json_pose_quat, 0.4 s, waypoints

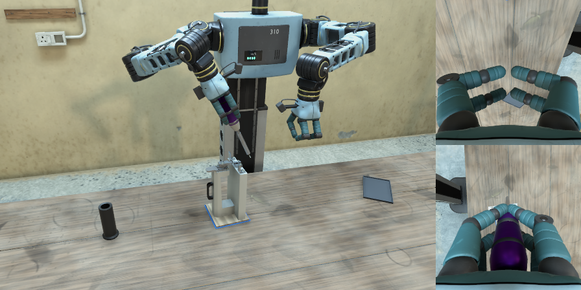R 493 -224 350, 2 46 -89, 100 -1 2, 0, tips 20 -7 130, 19 5 131, -19 7 128, -19 -8 129. L 522 -13 265, 0 -2 -100, -100 -1 0, 6, tips 19 11 109, 19 -11 109, -19 -11 108, -19 11 109. Base. Camera 1326 -447 709, -87 19 -46, 22 98 0
{"right": {"position": [0.493, -0.224, 0.350], "rotation": [0.158, -0.689, -0.686, -0.173], "gripper": 0.000, "thumb": [0.020, -0.007, 0.130], "index": [0.019, 0.005, 0.131], "middle": [-0.019, 0.007, 0.128], "ring": [-0.019, -0.008, 0.129]}, "left": {"position": [0.522, -0.013, 0.265], "rotation": [0.007, 0.709, -0.705, 0.010], "gripper": 0.006, "thumb": [0.019, 0.011, 0.109], "index": [0.019, -0.011, 0.109], "middle": [-0.019, -0.011, 0.108], "ring": [-0.019, 0.011, 0.109]}, "base": [0.000, 0.000, 0.000]}

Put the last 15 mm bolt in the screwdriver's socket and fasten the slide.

{"right": {"position": [0.481, -0.236, 0.364], "rotation": [0.049, -0.706, -0.704, -0.059], "thumb": [0.019, 0.001, 0.126], "index": [0.019, -0.010, 0.123], "middle": [-0.019, -0.002, 0.124], "ring": [-0.019, 0.003, 0.124]}}
